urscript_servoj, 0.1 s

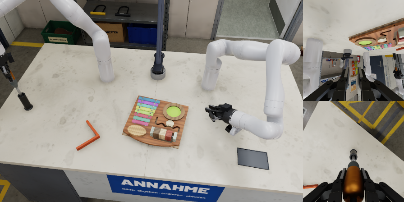R joints -71 31 -29 78 15 73 -12, 364 -737 256, 2 -3 -100, -80 -60 0, 34. L joints -31 59 -26 80 -14 99 -35, 401 300 170, -64 -64 -42, 71 -71 0, 20. Camera 1191 88 1103, -65 -7 -75, -11 99 0
servoj([-1.2319, 0.5437, -0.5071, 1.3671, 0.2690, 1.2679, -0.2170]) # right
rq_move(153) # right
servoj([-0.5455, 1.0229, -0.4534, 1.3974, -0.2439, 1.7331, -0.6088]) # left
rq_move(195) # left

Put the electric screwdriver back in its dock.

servoj([-1.2238, 0.5713, -0.4889, 1.4447, 0.2823, 1.1626, -0.2324]) # right
rq_move(255) # right
